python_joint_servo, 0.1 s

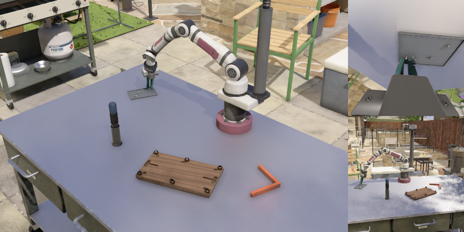R joints 81 58 77 -32 36 -135, 44 -558 23, -15 -31 -94, 89 -45 0, 10. Camera 1370 1070 1114, -58 -63 -52, -72 69 -3
arm.servo_j([1.406, 1.004, 1.342, -0.560, 0.629, -2.359])
arm.gripper.move(0.010)

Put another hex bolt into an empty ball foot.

arm.servo_j([1.405, 1.009, 1.345, -0.564, 0.618, -2.348])
